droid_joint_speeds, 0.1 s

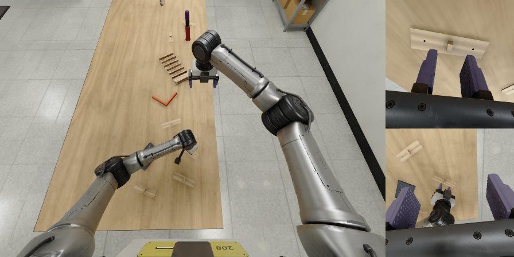R joints 72 11 -66 68 66 -101 51, 625 -45 1122, 0 0 -100, 0 -100 0, 94. L joints 33 16 -72 90 37 -87 25, 400 26 828, -1 0 -100, 64 77 0, 35. Torso joints 488. Base. Head 0 69. Camera 216 0 1612, 37 0 -93, 0 -100 0

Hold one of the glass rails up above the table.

[0.00, 0.01, 0.00, 0.01, 0.00, 0.00, 0.01, 0.00, -0.02, 0.01, -0.01, -0.01, -0.01, 0.02, 0.00, 0.63, 0.000, 0.000, 0.000, 0.00, 0.00, 0.00]
